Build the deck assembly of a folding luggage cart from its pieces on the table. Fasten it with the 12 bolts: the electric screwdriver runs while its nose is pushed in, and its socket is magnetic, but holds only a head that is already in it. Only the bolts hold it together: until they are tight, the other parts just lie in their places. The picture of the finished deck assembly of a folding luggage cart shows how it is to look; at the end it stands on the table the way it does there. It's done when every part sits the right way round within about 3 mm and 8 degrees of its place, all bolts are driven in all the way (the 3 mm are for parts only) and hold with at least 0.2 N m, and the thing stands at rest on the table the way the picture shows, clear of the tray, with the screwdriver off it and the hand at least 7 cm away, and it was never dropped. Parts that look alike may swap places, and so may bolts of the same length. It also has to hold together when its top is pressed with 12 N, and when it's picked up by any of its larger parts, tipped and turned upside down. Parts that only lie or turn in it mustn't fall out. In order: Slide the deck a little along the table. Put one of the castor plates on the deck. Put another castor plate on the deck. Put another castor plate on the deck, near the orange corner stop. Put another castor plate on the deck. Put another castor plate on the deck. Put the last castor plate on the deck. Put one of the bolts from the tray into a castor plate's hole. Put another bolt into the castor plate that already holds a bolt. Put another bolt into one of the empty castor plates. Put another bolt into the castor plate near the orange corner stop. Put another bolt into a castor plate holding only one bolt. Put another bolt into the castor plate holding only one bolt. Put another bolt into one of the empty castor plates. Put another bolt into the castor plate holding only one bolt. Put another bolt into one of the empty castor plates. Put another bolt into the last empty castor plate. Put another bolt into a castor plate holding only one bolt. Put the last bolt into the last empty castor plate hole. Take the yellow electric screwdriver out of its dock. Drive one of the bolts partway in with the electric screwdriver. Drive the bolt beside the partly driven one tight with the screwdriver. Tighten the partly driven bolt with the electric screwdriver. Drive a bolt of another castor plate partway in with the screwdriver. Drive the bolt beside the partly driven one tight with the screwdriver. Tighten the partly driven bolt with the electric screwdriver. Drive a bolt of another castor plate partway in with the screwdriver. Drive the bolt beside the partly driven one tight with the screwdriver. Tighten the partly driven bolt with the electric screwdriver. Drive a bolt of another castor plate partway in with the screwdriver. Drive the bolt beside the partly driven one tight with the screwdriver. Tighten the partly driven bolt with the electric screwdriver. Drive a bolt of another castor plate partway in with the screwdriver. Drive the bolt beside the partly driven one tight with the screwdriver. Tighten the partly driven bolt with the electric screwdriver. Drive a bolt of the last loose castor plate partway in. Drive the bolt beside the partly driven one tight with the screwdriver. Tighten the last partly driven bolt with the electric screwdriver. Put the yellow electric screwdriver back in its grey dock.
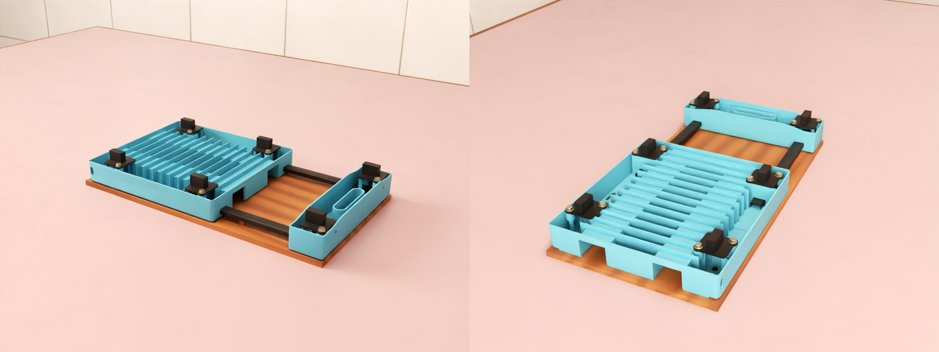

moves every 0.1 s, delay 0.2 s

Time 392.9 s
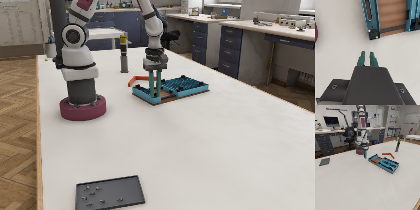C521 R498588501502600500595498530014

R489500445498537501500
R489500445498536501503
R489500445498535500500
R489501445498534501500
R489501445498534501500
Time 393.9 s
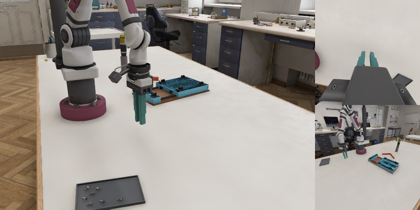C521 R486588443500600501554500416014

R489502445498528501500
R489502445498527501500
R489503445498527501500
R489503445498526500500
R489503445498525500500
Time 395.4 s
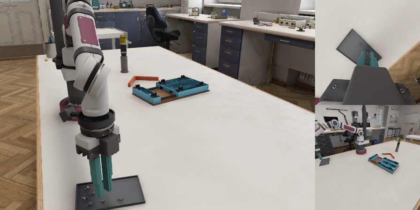C521 R470594371499600501439500421014

hold
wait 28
R499503500
R497509502
R496513503
R497514503500501500500
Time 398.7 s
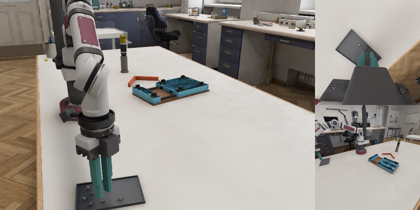C521 R470594370499600500439499421014

R498512502
R500508500
R500505500
R500503500
hold
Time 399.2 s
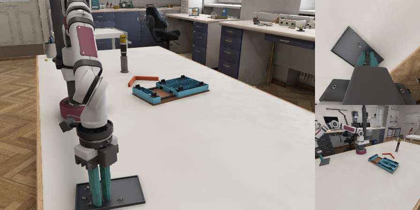C521 R469600372499600500438499421014

R500501500500500500497
hold
hold
R500501500500500500497
hold
R500501500500500500497
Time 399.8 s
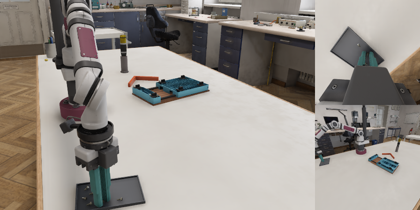C521 R469601372499600500438499421007

hold
hold
hold
hold
hold
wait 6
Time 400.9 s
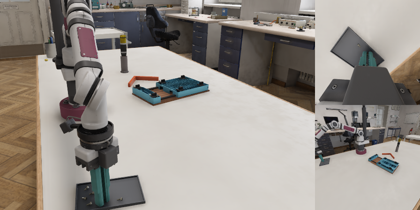C521 R469601372499600500438499421006

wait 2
R499499500
R499496500
R500493500500495500500
R501493501500487500500
R500495501500478500500
R500498501500469500500
R500500501501463501500
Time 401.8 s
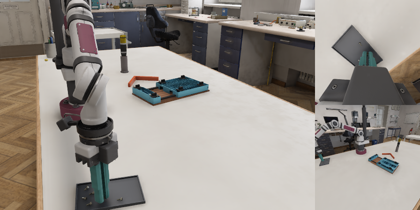C521 R469598372499600500448499414006

R500500501501461501500
R500500501500461500500
R500500501500461500500
R500501502500464500500
R500502502500467500500
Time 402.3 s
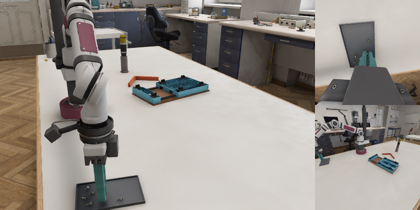C521 R469598372499600499513499401006

R500504501500475500500
R500507500500487500500
R500507500
hold
R500501500500500500500
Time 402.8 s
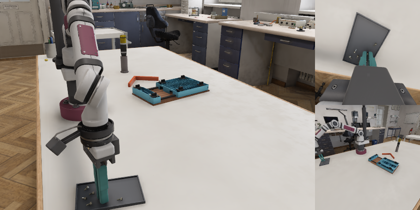C521 R469600373499600499553499415006

hold
hold
hold
R500501500500500500507
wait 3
R500500500
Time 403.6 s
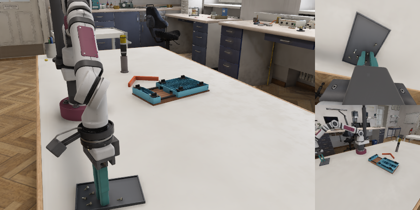C521 R469601373499600499553499416013

R500498500
R500494500499500501504
R500492500496500507500
R500492500491500514510
R499495500487500521500
R500496500484500526504
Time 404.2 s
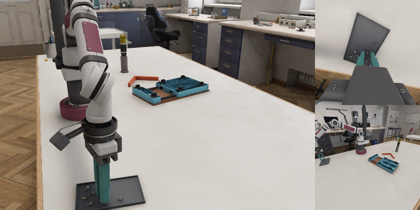C521 R469598373493600495553500415023

R501497499481500530500
R502496499479500531500
R503496500478500533500
R505496501478500534500
R504498501480500530500
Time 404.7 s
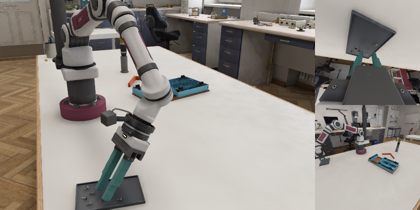C521 R469596373448578467554500416027

R502501501484500524504
R500502501490500515500
hold
R499500500499500501497
hold
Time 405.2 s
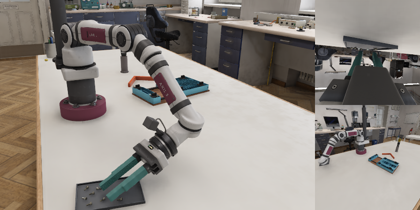C521 R470596373423540451554500416031

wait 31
R500500500500500500495
R498502499
R496506497
R496507497
R498507498
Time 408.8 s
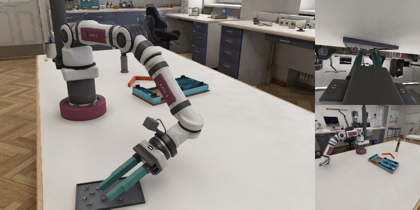C521 R470596373423540451554500416028

hold
R500502500500500500495
hold
R500502500500500500495
hold
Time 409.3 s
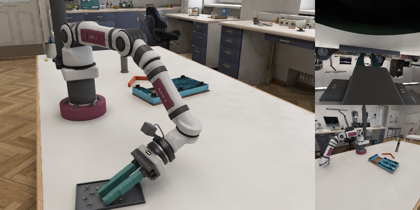C521 R469598372423540451554500416018

R499502500500500500496
hold
R499502501501500500497
R500502501
hold
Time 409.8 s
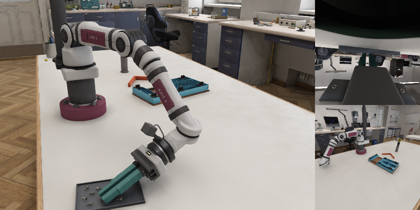C521 R469598372422539450554499416008

hold
hold
hold
hold
hold
hold
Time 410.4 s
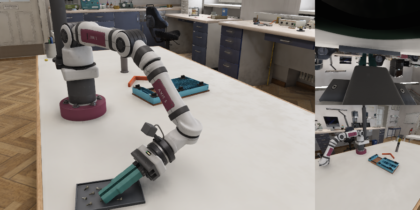C521 R469598372422539451554500416006

hold
hold
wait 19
R500498501
R500494501
R502491504503499495500
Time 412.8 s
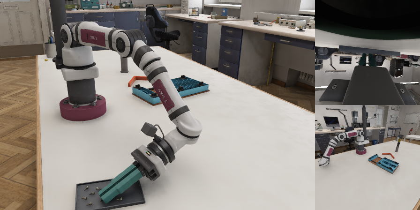C521 R469598372422539451554500416006

R504490510507497489500
R507491524508495488500
R511494540507492491500
R513496551506490493500
R514497554506489493500
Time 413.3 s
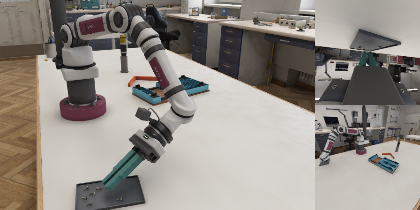C521 R471594379431553450559499419006

R514496554507489494500
R515496555507489494500
R515496555507490495500
R515497554508490495500
R515497554508489495500
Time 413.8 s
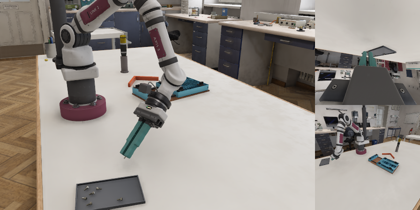C521 R479592407450565442575499434006

R514497555508489495500
R514496555508489496500
R514496555509489496500
R514497555509489496500
R514498555510488497500
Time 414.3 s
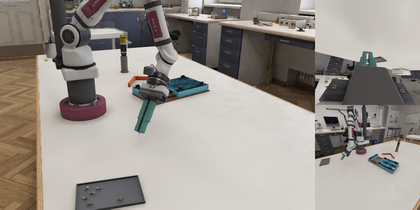C521 R487590435468575442587499451006

R515498556510488497500
R515497555510488497500
R514497556510487497500
R514499556511486498500
R514500556511487499500
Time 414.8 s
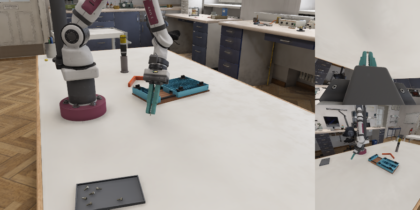C521 R494588464486585449596499471006

R514500556511487499500
R513500556512486499500
R513500557512485500500
R513500557512485500500
R513502557512485501500
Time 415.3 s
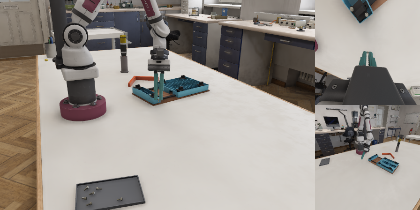C521 R501587493499593463600499495006

R513502557512485501500
R513502557512485502500
R513501558512485503500
R513501559511485503500
R512500559511485503500
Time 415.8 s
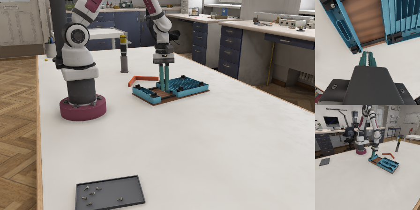C521 R508588522504598481598500522006

R512500559511485504500
R512500558511485504500
R512500557511485504500
R509501549510487504500
R507503537508490504500
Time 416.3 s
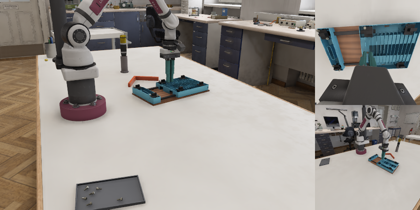C521 R514588552501600498589500546006

R504503522506494503500
R502501509
hold
hold
R500500501
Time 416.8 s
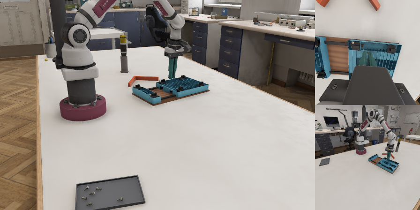C521 R517589565495600507582500557006

hold
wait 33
R499500499
R494501496
R489501492
R486501491
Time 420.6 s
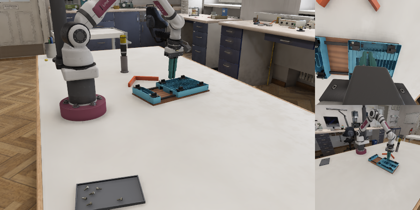C521 R516589565495600508582499557006

R486501491
R491502494
R496503497
hold
hold
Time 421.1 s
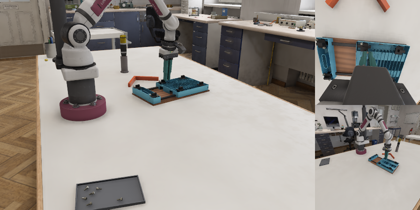C521 R511590562496600508582499557006

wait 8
R500501500
hold
R500502500
R500502500
R500502500
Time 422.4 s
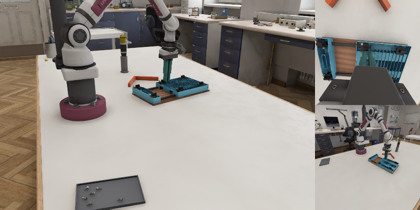C521 R511590561495600508582499557006

R500502500
hold
R500501500
R500502500
hold
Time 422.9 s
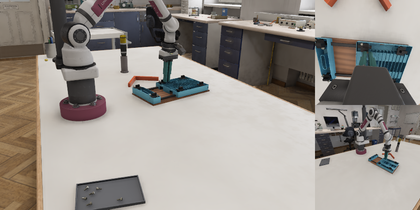C521 R511591561495600508582499557006

R500503500
hold
R500502500
hold
hold
hold
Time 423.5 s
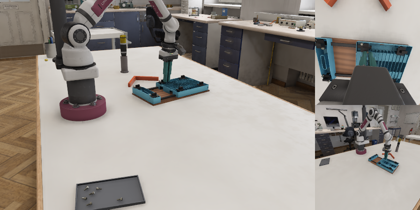C521 R511591561495600508582499557006

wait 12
R500500500
R500497500
R499496500
R499497500
hold
hold
hold
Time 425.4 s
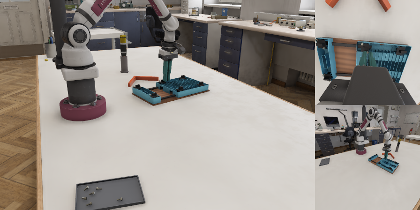C521 R510590561495600508582499557006

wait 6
R500501500
hold
R501502500
hold
R500501500
R500501500
